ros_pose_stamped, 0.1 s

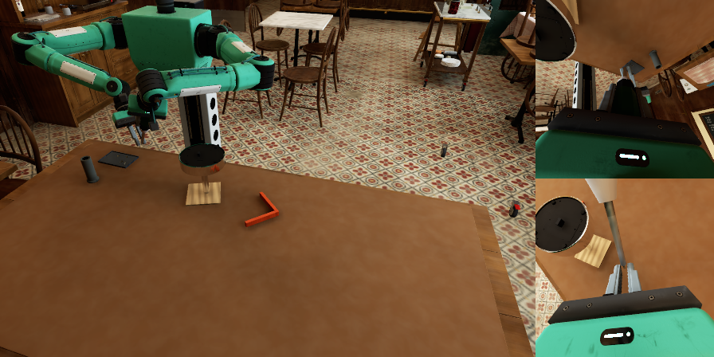R 545 113 219, 37 52 -77, 81 -58 0, 12. L 600 194 334, -35 -50 -79, 52 -81 28, 33. Base. Camera 1484 879 864, -78 -23 -59, -29 96 0
right_pose: {position: {x: 0.5451, y: 0.1126, z: 0.2191}, orientation: {x: -0.836, y: -0.432, z: -0.302, w: 0.154}}
right_gripper: {position: 0.0116}
left_pose: {position: {x: 0.6000, y: 0.1936, z: 0.3337}, orientation: {x: 0.918, y: 0.229, z: -0.245, w: 0.212}}
left_gripper: {position: 0.0325}
base: {forward: 0.0000, left: 0.0000, turn_left: 0.000}

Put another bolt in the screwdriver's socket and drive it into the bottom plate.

right_pose: {position: {x: 0.5441, y: 0.1110, z: 0.2171}, orientation: {x: -0.836, y: -0.432, z: -0.303, w: 0.154}}
right_gripper: {position: 0.0166}
left_pose: {position: {x: 0.6006, y: 0.1947, z: 0.3366}, orientation: {x: 0.918, y: 0.229, z: -0.245, w: 0.212}}
left_gripper: {position: 0.0003}
base: {forward: 0.0000, left: -0.0002, turn_left: 0.000}
